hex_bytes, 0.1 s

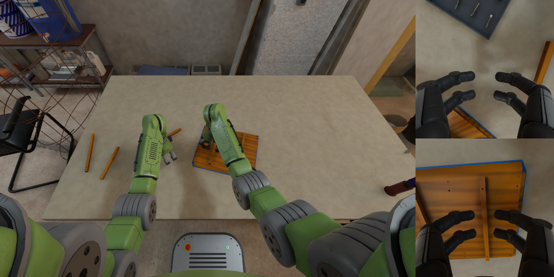R 28 754 450, 0 100 0, -96 0 29, 30, tips 18 -23 130, 18 23 131, -18 23 131, -18 -23 131. L -203 764 406, -1 100 0, -60 0 80, 31, tips 18 24 130, 18 -23 130, -18 -23 130, -18 24 130. Base. Head 0 56. Camera 1566, 0 83 56, 100 0 0

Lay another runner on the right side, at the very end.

800800800800800800C2480080080080080080080080080080080080081E896800800800800C10800800800800800800800800800800800800800800800800800
